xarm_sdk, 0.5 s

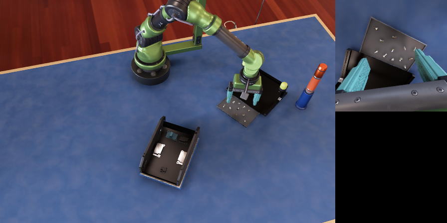R 299 295 72, 0 0 -100, -37 -93 0, 90. Camera 962 -178 1086, -55 15 -82, 26 97 0
arm.set_servo_cartesian([299.0, 295.0, 72.2, -179.9, -0.1, -21.7])
arm.set_gripper_position(816)

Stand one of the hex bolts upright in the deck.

arm.set_servo_cartesian([323.3, 305.1, 53.4, -180.0, 0.0, 20.0])
arm.set_gripper_position(452)
